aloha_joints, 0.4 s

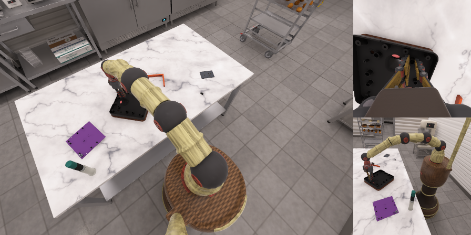R joints -2 67 15 40 0 58 -55, 842 30 47, 0 0 -100, 84 -54 0, 15. Torso joints 263. Base. Camera 33 150 977, 37 -30 -88, -62 -78 0
[-0.038, 1.166, 0.265, 0.695, -0.005, 1.011, -0.957, 0.11, 0.263, 0.000, 0.000, 0.000]

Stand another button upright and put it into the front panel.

[-0.036, 1.152, 0.276, 0.711, 0.003, 0.999, -0.963, 0.06, 0.263, 0.000, 0.000, 0.000]
